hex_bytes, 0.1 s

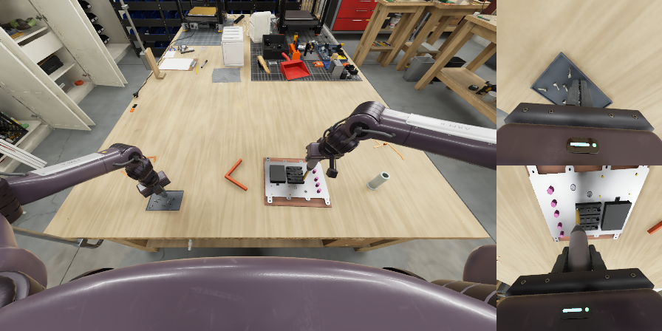R 261 528 401, -1 93 37, -100 0 0, 36. L -390 704 329, 0 100 0, 76 0 66, 3. Base. Head 0 55. Camera 719, 0 82 57, 100 0 0

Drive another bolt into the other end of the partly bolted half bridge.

7FE800807800800800FFF800800800800800800FFF800800800800800
